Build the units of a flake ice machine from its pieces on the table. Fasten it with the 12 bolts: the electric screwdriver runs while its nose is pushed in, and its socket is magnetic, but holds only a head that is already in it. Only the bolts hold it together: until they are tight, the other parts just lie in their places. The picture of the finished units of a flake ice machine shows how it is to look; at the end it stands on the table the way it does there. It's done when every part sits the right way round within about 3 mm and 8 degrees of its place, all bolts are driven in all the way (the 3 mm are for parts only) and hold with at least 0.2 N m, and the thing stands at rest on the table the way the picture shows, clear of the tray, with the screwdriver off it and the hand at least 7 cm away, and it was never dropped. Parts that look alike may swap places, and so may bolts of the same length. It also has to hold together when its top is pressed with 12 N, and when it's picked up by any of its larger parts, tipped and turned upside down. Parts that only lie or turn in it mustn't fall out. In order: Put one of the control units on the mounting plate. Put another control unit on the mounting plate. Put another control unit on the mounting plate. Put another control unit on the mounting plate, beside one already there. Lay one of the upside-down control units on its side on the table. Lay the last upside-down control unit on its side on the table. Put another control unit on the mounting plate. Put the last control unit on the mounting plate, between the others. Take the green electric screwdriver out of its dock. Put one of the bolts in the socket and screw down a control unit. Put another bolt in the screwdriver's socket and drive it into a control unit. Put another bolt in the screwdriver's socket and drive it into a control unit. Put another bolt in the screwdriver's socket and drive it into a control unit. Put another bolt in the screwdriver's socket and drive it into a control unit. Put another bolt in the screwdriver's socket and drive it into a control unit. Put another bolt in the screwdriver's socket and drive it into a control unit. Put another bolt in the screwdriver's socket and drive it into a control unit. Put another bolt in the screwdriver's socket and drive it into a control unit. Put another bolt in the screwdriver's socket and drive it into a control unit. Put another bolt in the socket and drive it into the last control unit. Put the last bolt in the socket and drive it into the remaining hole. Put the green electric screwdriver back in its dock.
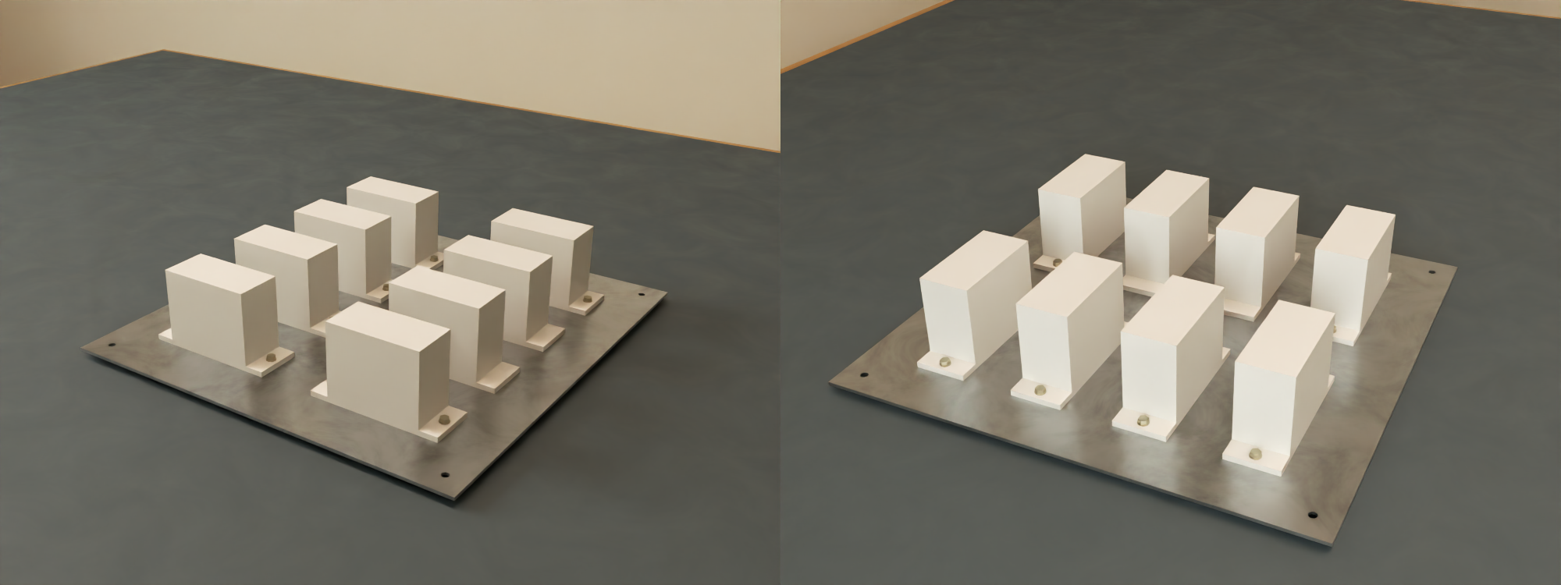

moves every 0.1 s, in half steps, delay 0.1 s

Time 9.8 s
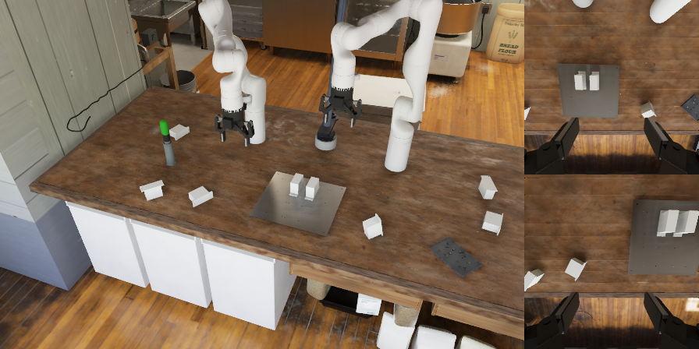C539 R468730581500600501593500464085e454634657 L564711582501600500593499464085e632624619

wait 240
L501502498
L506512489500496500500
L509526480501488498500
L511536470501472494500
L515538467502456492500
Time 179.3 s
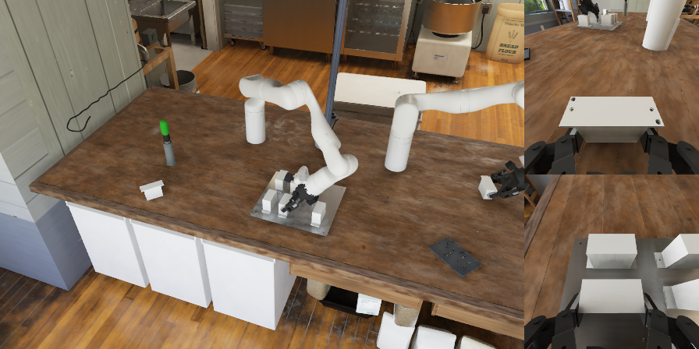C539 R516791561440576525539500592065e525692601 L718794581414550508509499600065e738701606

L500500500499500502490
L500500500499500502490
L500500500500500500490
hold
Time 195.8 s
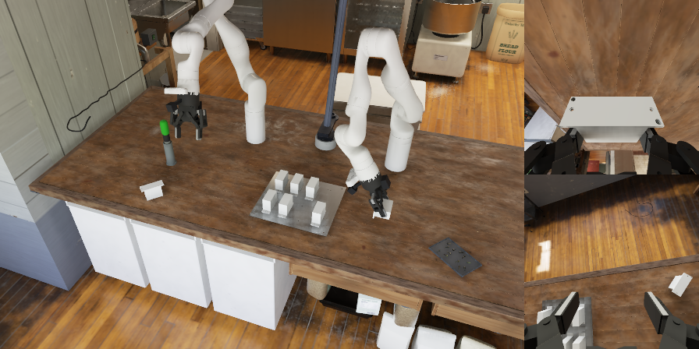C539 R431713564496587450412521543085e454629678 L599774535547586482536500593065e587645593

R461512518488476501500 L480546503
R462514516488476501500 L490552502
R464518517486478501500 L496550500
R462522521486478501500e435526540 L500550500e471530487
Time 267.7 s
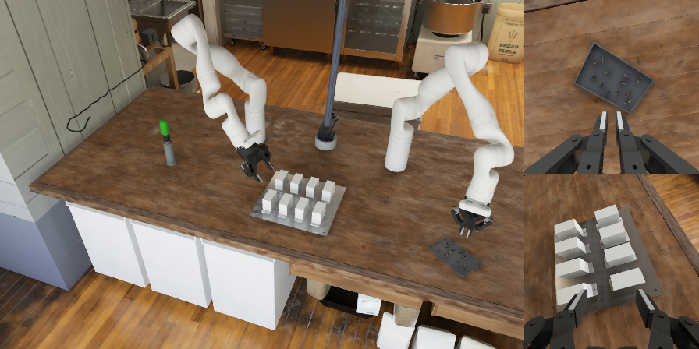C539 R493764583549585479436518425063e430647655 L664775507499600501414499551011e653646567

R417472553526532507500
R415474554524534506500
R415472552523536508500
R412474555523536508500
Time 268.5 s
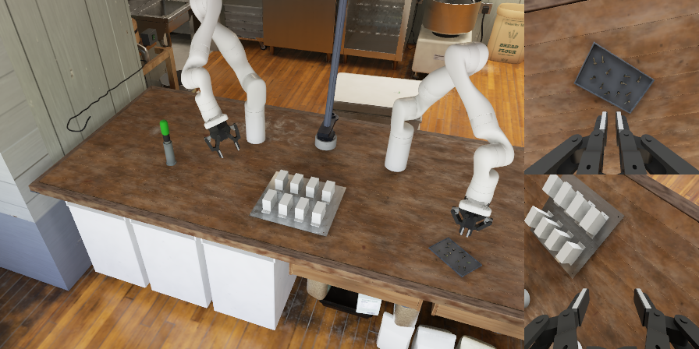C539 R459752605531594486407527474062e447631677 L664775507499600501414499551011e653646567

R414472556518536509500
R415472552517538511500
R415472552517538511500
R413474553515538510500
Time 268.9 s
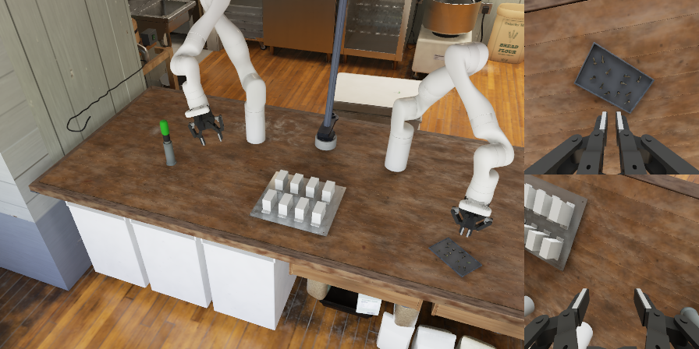C539 R442747616521597490402521502062e454628682 L664775507499600501414499551011e653646567

R411474552514538512500
R411474552511538513500
R414472552511536513500
R414472556511536513500
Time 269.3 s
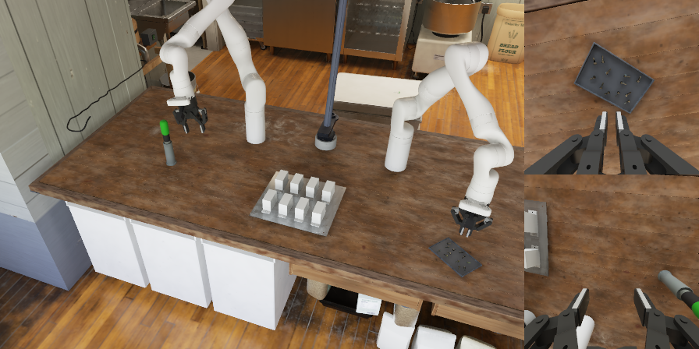C539 R423741627511599494406512531062e458627685 L664775507499600501414499551011e653646567

R415470554510534512500
R410470554508532511500
R411470552506526510500
R412476555505518507500e476506512
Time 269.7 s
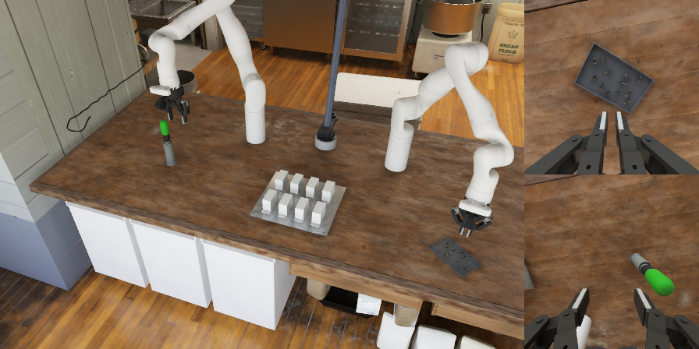C539 R405735638502600498414503552062e458627686 L664775507499600501414499551011e653646567

R420486553503512504500
R435508540501508503500
R456524527
R476530515
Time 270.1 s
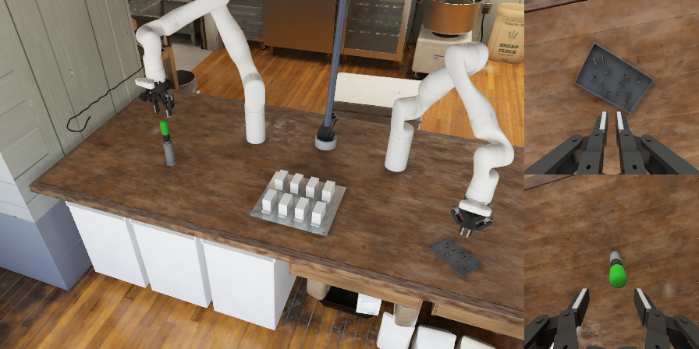C539 R392735647500600499418501557062e451629688 L664775507499600501414499551011e653646567

R490526506
hold
hold
hold
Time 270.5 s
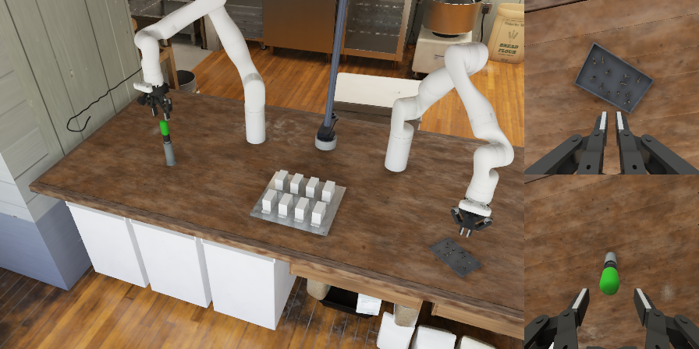C539 R390738648500600499418500557062e450629688 L664775507499600501414499551011e653646567

hold
hold
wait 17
R500502500
R503512499
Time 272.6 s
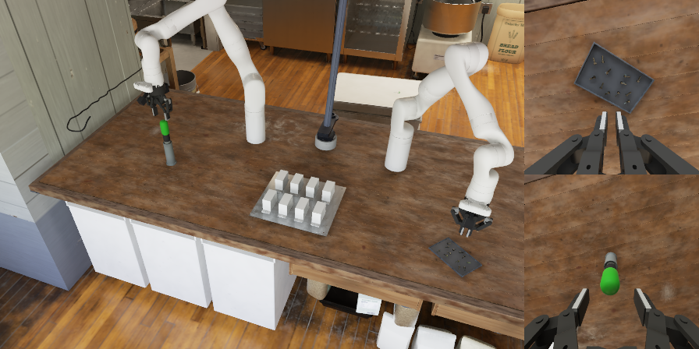C539 R391738647500600499418500557062e450629688 L664775507499600501414499551011e653646567

R504524500
R506534501
R504536502
R504538500
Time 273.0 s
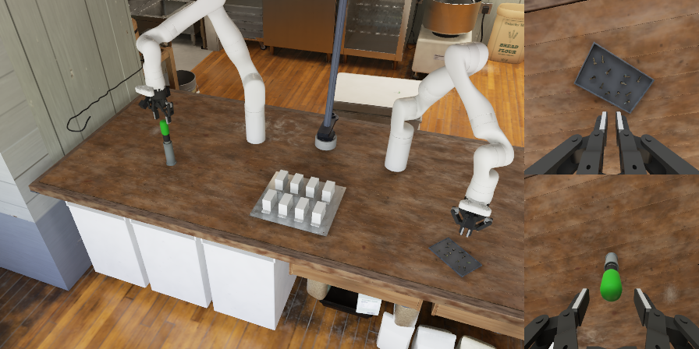C539 R391745648500600499418500557062e448630687 L664775507499600501414499551011e653646567

R502538501
R500538500
R500536500
R500530500
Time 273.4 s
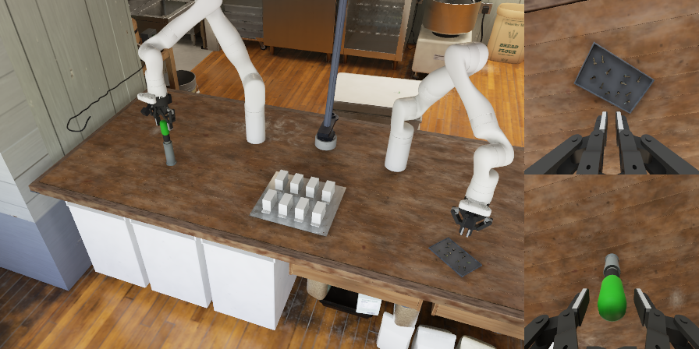C539 R392753647500600499418501557062e445631686 L664775507499600501414499551011e653646567

R500520500
R498510499
hold
hold
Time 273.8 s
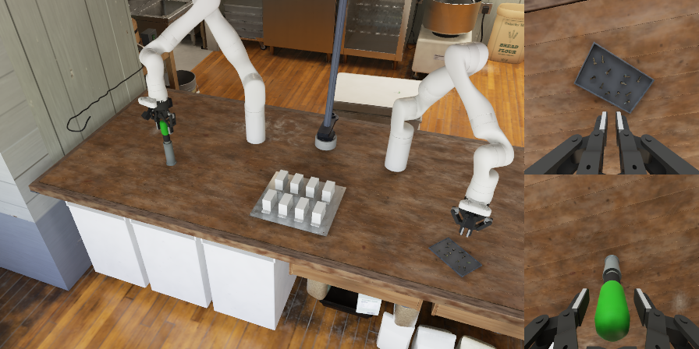C539 R392755647500600499418500557062e443632685 L664775507499600501414499551011e653646567

R500500500500500500460
R500500500500500500460
R500500500500500500460
R500500500500500500460
R500500500500500500490
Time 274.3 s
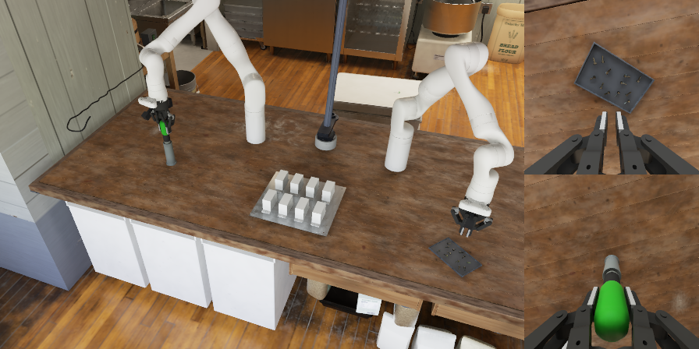C539 R392755647500600499418500557034e443632685 L664775507499600501414499551011e653646567

R500500500500500500490
R500500500500500500490
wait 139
R500486500 L496504500500494500500
R499470502 L490512502500484500500
R499446502 L485516503500470500500
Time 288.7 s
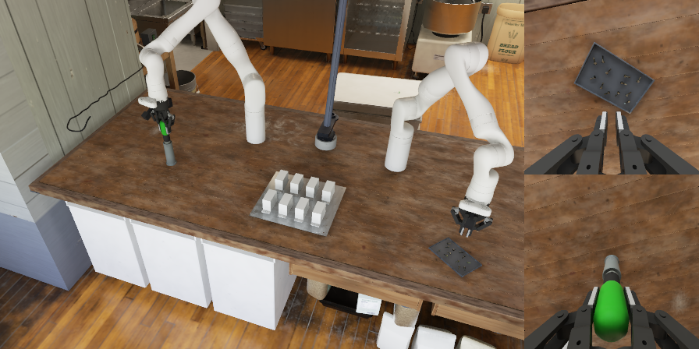C539 R392754648500600499418500557034e445631686 L664776506499600501412499548011e652646566

R497430501 L488516505500456500500
R500420500 L488512501498448499500
R502420501 L491512500500444500500
R500422500 L488512501500442500500
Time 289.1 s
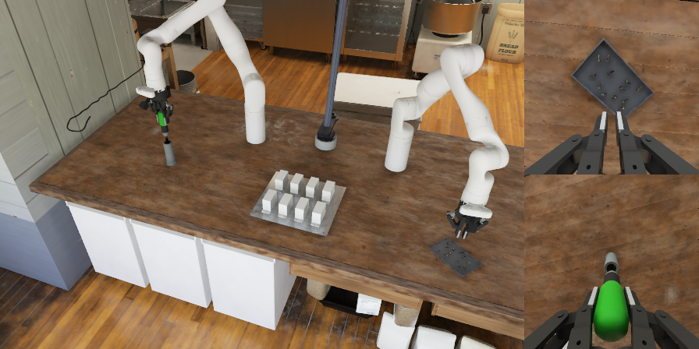C539 R392740648499600499418500557034e452629687 L661779507499600500402499518011e648647564

R500426500 L492512502500442500503
R514444494 L489512503500442500503
R534466484501498498500 L492512502500442500503
R560486473501494498500 L492512502500442500495
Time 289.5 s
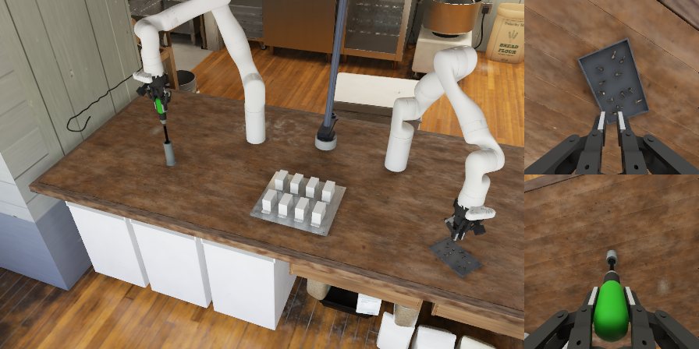C539 R394726647500600499418500557034e457627688 L660781507499600500403499475014e642648563

R580496465499490497500 L492512502500440500500
R595498458496486498500 L492512502501440498500
R599498455496480495500 L490510502501442498500
R599496458495474493500 L490510502500442500500
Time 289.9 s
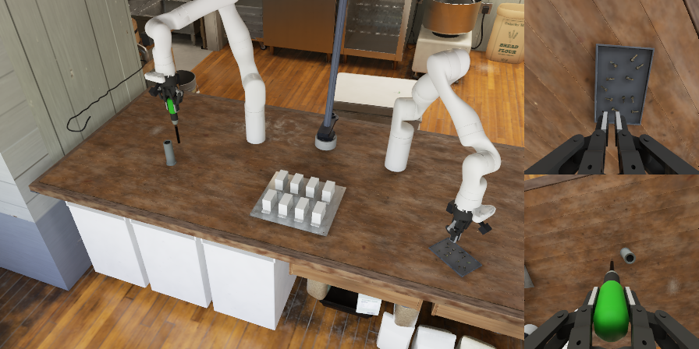C539 R411726639501600498413502550034e467624688 L658784508499600500422499437008e636650561

R599496460493468492500 L492510502500440500500
R599496460493464492500 L494514503500440500500
R599496460491464491500 L490512502500440500500
R598498461491464491500 L492512502500442500500
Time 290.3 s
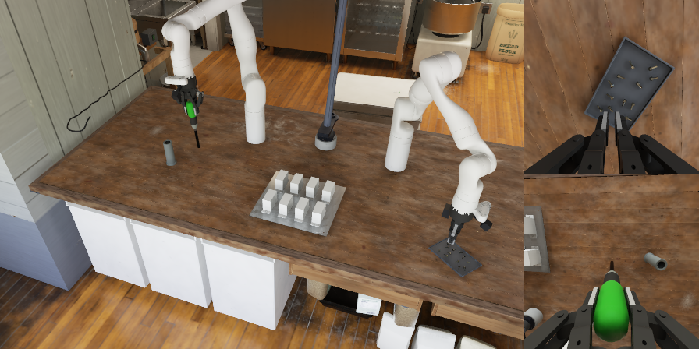C539 R431725631507600494404508528034e475623690 L657786509499600499456499410008e630652559

R597500459490462493500 L490512502500444500500
R597500459490462493500 L492514502500452500500
R594498459489464492500 L490512502500460500500
R594498459488464493500 L490512502500472500500
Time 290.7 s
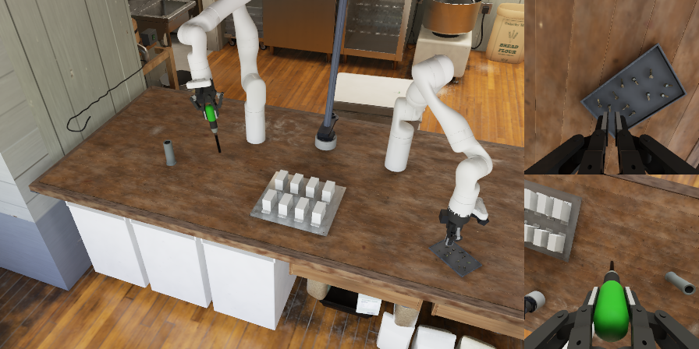C539 R451726623515599491401515501034e480623691 L655789509499600499493499400008e625654557

R594498459488464493500 L492512502501482498500
R596498460487464495500 L495508502500490500500
R595498458485464494500
R597498459485464494500 L502500501500500500500
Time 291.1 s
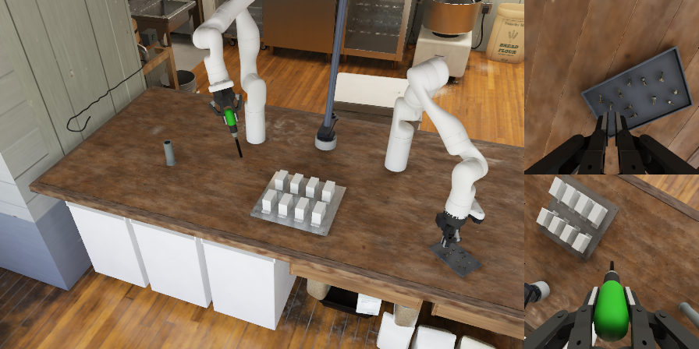C539 R470726615521597487405517474034e483623692 L653791510500600499506499400008e624656557

R597498459485464494500
R595498458484464496500
R591498456484464496500e476502490
R591498456482466495500
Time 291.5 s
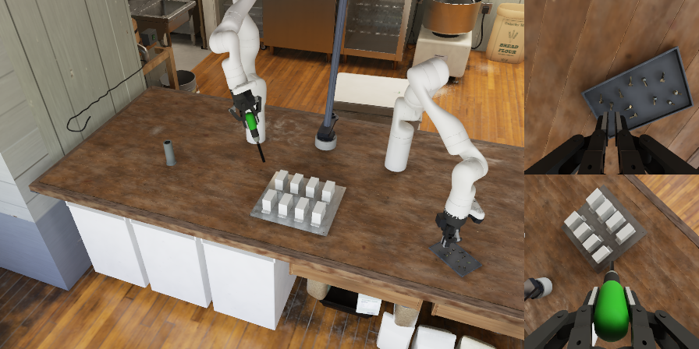C539 R490726606528595483416515448034e480623690 L653791510500600499505499400008e623656557

R592498458481466497500
R596496460481466497500
R596494460480466496500
R595496458480466496500
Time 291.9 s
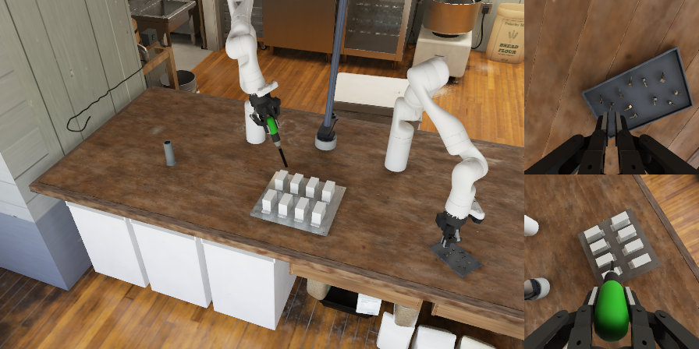C539 R509726598534592479432509427034e474624685 L653791510500600499505499400008e623656557

R595500458479466498500
R597500459480470499500
R598500457482474500500
R599498455485480499500
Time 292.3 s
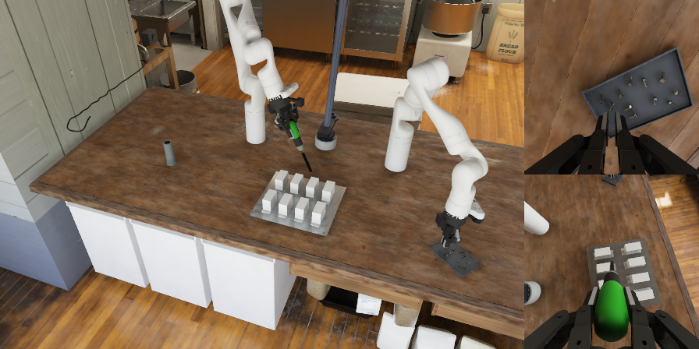C539 R529727590541588476451499413034e469626672 L653791510500600499505499400008e623655557

R597500454488484498500
R592502454491490500500
R589508457
R575514461496500498500
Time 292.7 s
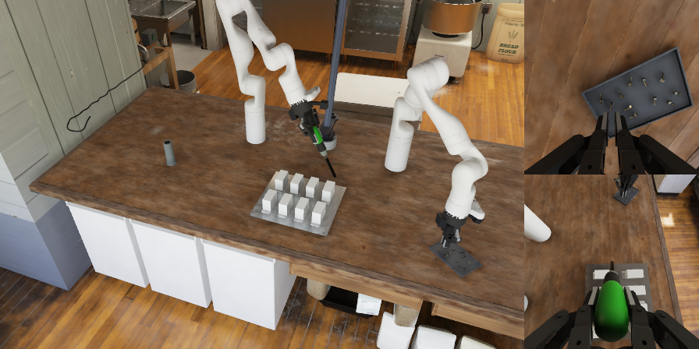C539 R549728581543587475460493408034e472630656 L653791510500600499505499400008e624655557

R559522466496500498500
R539522473
R527516483
R511506488
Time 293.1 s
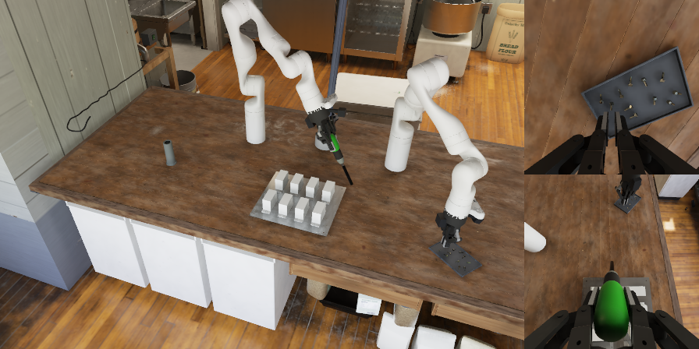C539 R560732575543586475461493408034e477633647 L653791510500600499505499400008e623655557

hold
R499498497
hold
hold
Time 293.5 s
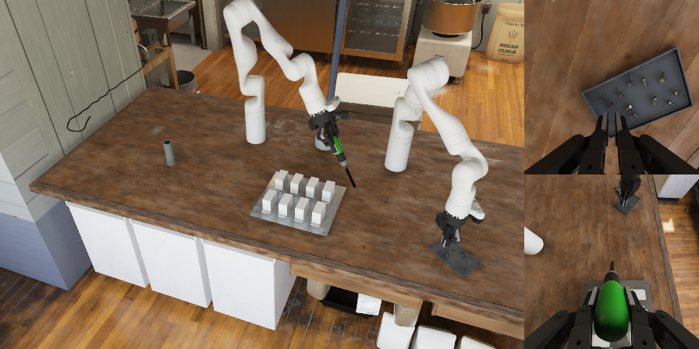C539 R561733574543586474460492408034e478633646 L653791510500600499505499400008e624656557

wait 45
L500502500
L500506500500502500500
L500510500500504500500
L499510502500504500500
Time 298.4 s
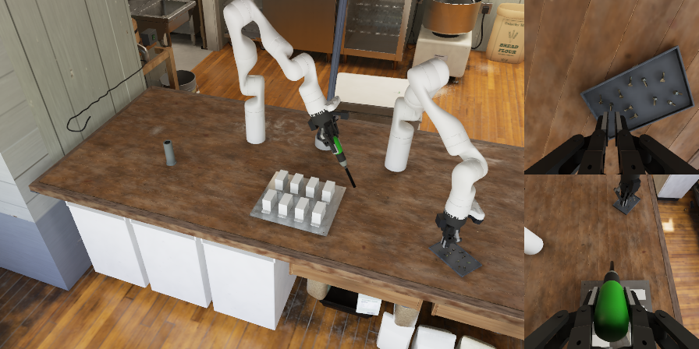C539 R561733574543586474460492409034e478633647 L653792510500600499504499400008e624656556

L499510502500504500500
L500512500
L502512501
L500508500
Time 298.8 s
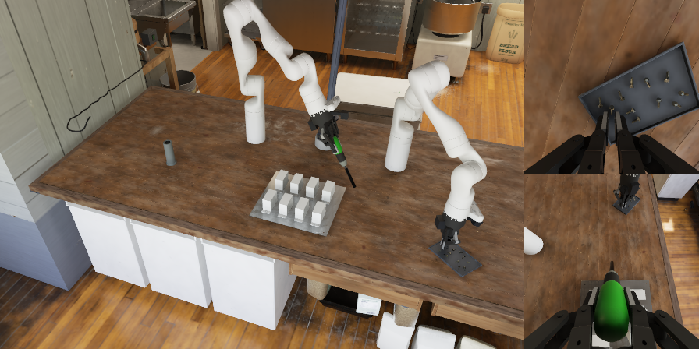C539 R561733574543586474460492409034e478633647 L653794510500600499502499400008e624657555

L500506500
L500506500
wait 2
L500506500500500500495
hold
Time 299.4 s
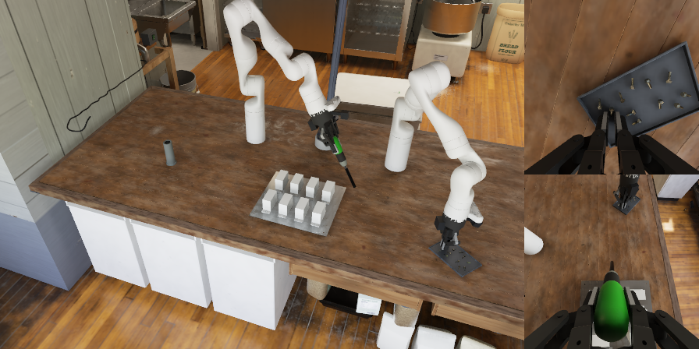C539 R561733574543586474460492409034e478633647 L653795510500600499502499400008e624657555

hold
L500500500
hold
hold
L500506500
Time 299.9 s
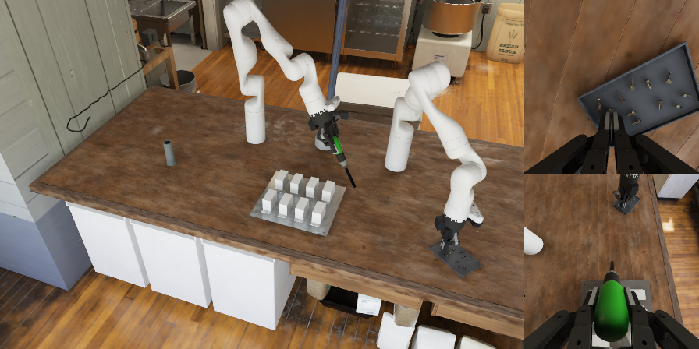C539 R561733574543586474460492409034e478633647 L653795510500600499502499400001e624657555

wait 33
L500502500
L497488501
L493472505500502500500
L476454515499510502500
L464450526503522504500
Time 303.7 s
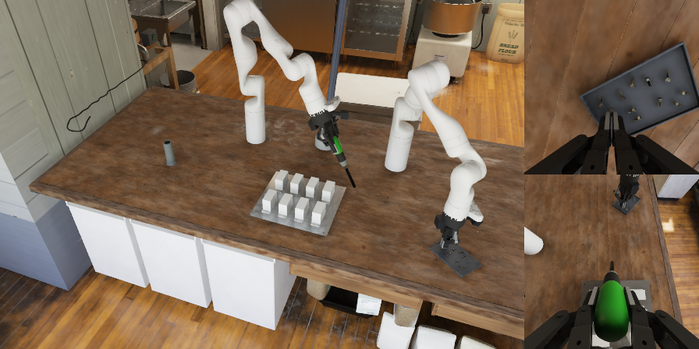C539 R561733574543586474460492408034e478633647 L652791511500600499501499400001e623654558

L456462531505538507500
L459478530505552512500
L465490527504556514500
L469490520501556514500
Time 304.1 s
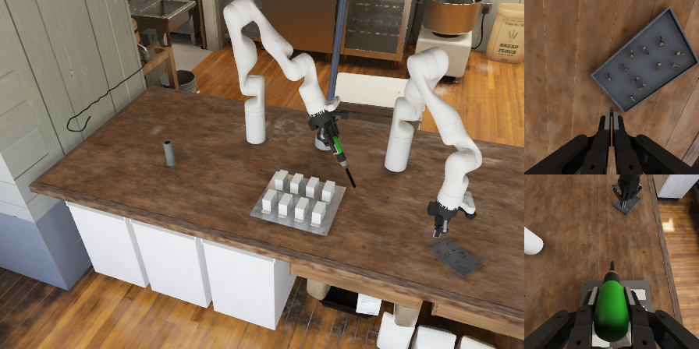C539 R561733574543586474460492408034e477633647 L644784517494600503471501404001e627648564

L474494518501556514500
L477494517500556516500
L475494516500556516500
L476494515498554517500
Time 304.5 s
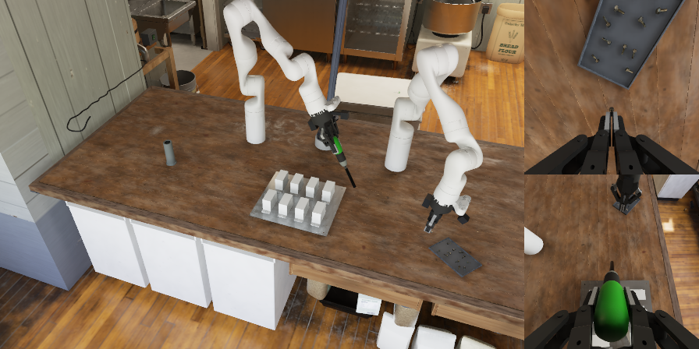C539 R561733574544586474460492409034e477633647 L638783520486599508435496424001e634647565

L477496517498554517500
L477496517498552517500
L474496518497552519500
L477498517494552520500
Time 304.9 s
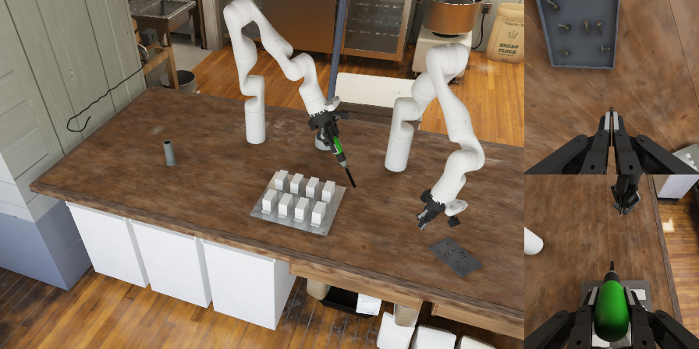C539 R561733574543586474460492409034e477633647 L633782523478597513412486454001e641646565

L477496517491552520500
L474494518491552520500
L476494519491550520500
L477494517490550522500
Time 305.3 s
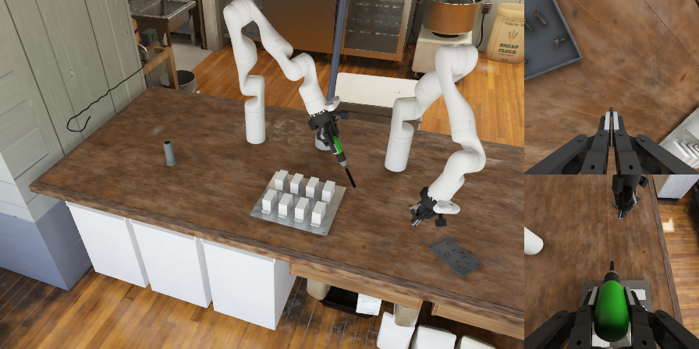C539 R561733574544586474460492409034e477633647 L628781527470594517405472491001e648647565

L477494517490550522500
L475492514488550523500
L474494515487550525500
L477496517487548525500
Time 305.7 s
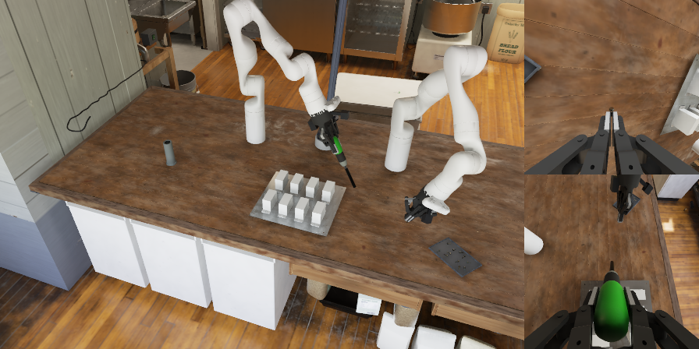C539 R561733574544586474460492409034e477633647 L623780530463590522414458528001e655648565

L476496519487548525500
L474494518484548526500
L474492518483548527500
L474492518481548526500
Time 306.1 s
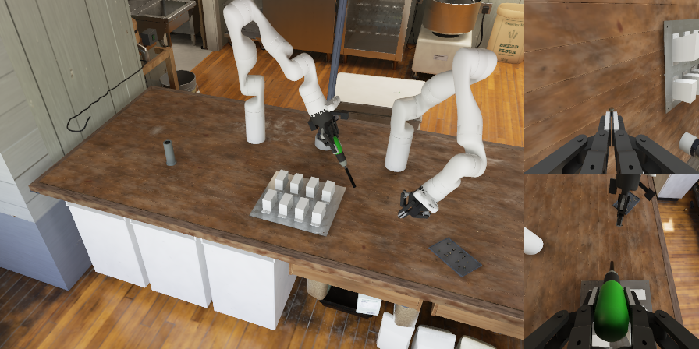C539 R561733574544586474460492409034e477633647 L617778534456586527438449560001e662651564

L476492519481546526500
L476492519481546528500
L477494517480546530500
L475494516477546531500
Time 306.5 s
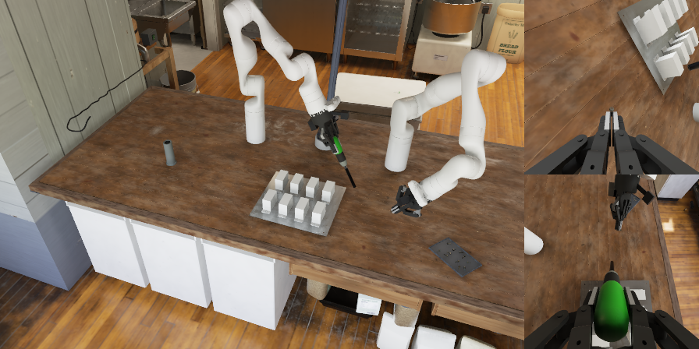C539 R561733574544586474460492409034e477633647 L612777539450581532473451583001e670654563

L474492518477546531500
L474494520476544532500
L471494521473544533500
L471496521473544533500e539532491
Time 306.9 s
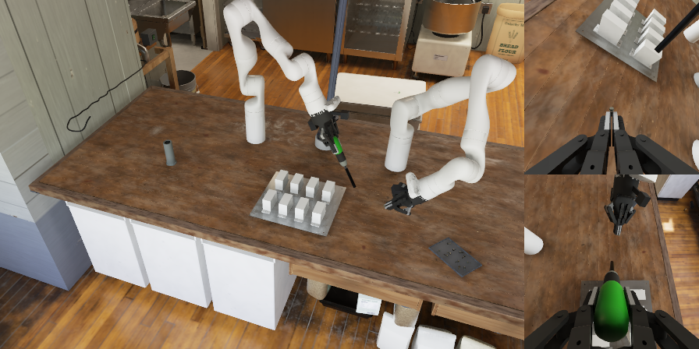C539 R561733574544586474460492409034e477633647 L607775543443574535512465593001e680660562

L466492525472544535500
L462492529473540533500
L448492538476532528500
L436490543482522520500
